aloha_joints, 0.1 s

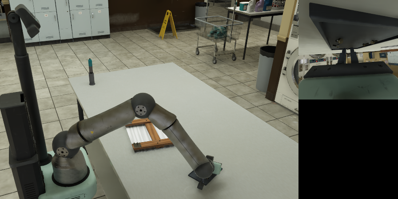R joints 27 53 -7 89 84 60 45, 670 -173 18, 62 58 -53, -68 73 0, 13. Torso joints 405. Base. Camera -37 -1059 919, 35 82 -45, 92 -39 0
[0.464, 0.921, -0.125, 1.556, 1.460, 1.054, 0.791, 0.12, 0.405, 0.000, 0.000, 0.000]

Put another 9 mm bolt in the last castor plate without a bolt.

[0.464, 0.921, -0.125, 1.556, 1.460, 1.054, 0.792, 0.12, 0.405, 0.000, 0.000, 0.000]
